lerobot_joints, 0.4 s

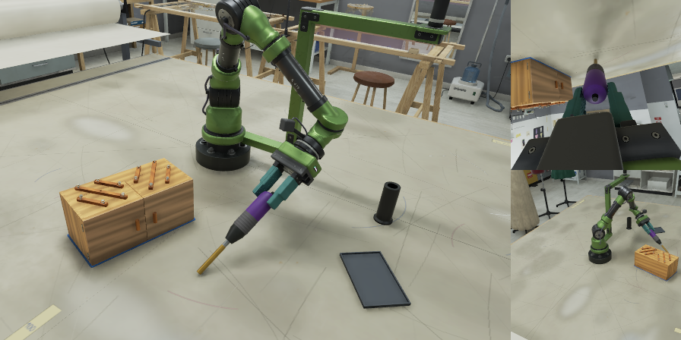R joints -36 34 45 114 -108 99 -68, 274 304 888, 75 -27 -60, 34 94 0, 37. Camera 879 607 1348, -75 -42 -51, -52 85 6
{"j1.pos": -35.9, "j2.pos": 34.3, "j3.pos": 45.4, "j4.pos": 114.5, "j5.pos": -108.3, "j6.pos": 99.3, "j7.pos": -68.4, "grip.pos": 39}

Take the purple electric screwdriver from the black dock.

{"j1.pos": -16.8, "j2.pos": 27.0, "j3.pos": 56.6, "j4.pos": 110.0, "j5.pos": -91.9, "j6.pos": 88.1, "j7.pos": -83.3, "grip.pos": 29}
